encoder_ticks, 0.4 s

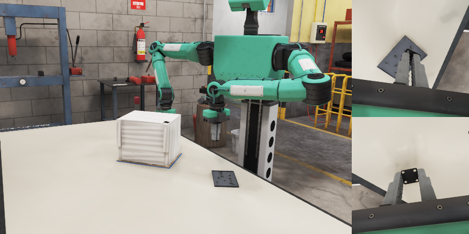R joints 65 96 -121 136 -135 53 29, 222 -424 37, 0 0 -100, 43 -90 0, 26. L joints 76 33 -92 113 75 -86 -29, 484 88 154, 0 0 -100, -94 34 0, 5. Torso joints 681. Base. Camera 1601 790 559, -75 -62 -24, -64 77 2
2792,3140,671,3591,515,2646,2380,26,2907,2422,1004,3337,2904,1069,1721,5,681,0,0,2048

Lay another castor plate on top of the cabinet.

2792,3140,671,3592,515,2646,2380,19,2934,2279,1025,3296,2937,1028,1699,0,681,0,0,2048
